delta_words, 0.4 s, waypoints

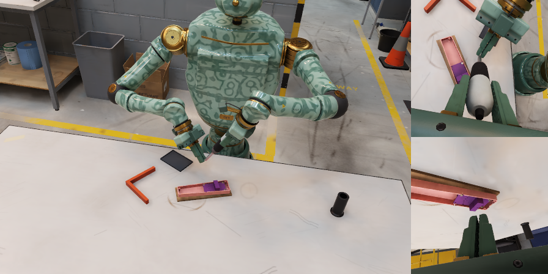R 27 873 1004, 52 74 -42, 63 0 78, 2. L 104 728 941, -38 87 32, 41 -15 90, 30. Base. Camera 1739, 3 61 79, 100 -5 0

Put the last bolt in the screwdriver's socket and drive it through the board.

R up 1 near 1 tipleft 1 open 3 L left 2 up 1 away 2 tipaway 0 close 30 B500501500
